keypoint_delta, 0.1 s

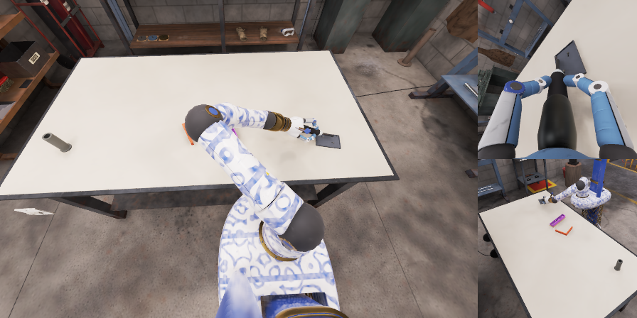R 335 636 495, 90 42 11, -39 90 -22, 22, tips 0 -19 146, 17 9 146, -17 9 147. Base. Camera 701, 0 88 48, 100 0 0

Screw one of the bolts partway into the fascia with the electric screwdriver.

R506501503494513497505487503t498524487i475482482m529483480 B500500500
